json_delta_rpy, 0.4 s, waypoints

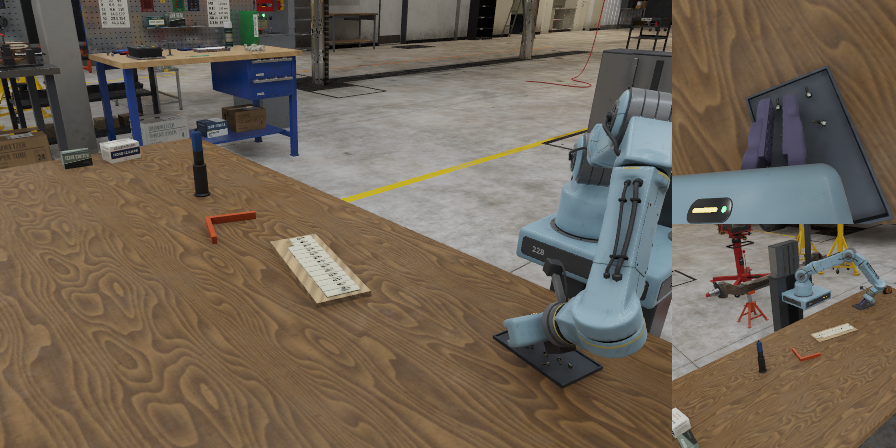R 541 137 30, -30 -75 -59, -93 37 0, 10. Base. Camera 1273 510 551, -58 -71 -40, -77 63 0

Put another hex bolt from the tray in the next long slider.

{"arm": {"position": {"x": 3.3, "y": -3.7, "z": -10.4}, "rotation": {"roll": -0.5, "pitch": -0.1, "yaw": 1.0}}, "base": {"forward": 0.0, "left": -0.1, "turn_left": 0.0}}
